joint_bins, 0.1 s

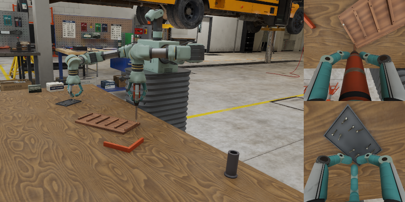R joints 75 33 -78 85 -140 113 -34, 559 -192 44, 0 0 -100, -67 -74 0, 14, tips 0 -15 133, 13 7 133, -13 7 132. L joints 114 71 -113 113 -116 105 -53, 412 395 153, -1 0 -100, 50 -87 0, 26, tips 0 22 145, 18 -10 145, -18 -10 145. Torso joints 290. Base. Camera 1074 1505 502, -54 -80 -27, -83 55 4

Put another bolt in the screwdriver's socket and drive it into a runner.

128 128 128 128 128 128 128 24 128 128 128 128 128 128 128 128 128 128 128 128 128 128 128 128 21 128 128 128 128 128 128 128 128 128 128 128 128 128
